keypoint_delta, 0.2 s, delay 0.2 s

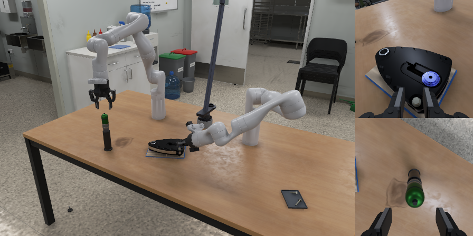R -384 579 1430, 0 100 0, -100 0 5, 58. L 24 752 1331, -51 53 67, 84 15 52, 24. Camera 844, 0 42 91, 100 0 0

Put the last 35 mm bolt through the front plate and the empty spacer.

R500500500 L509473488499499500499499500
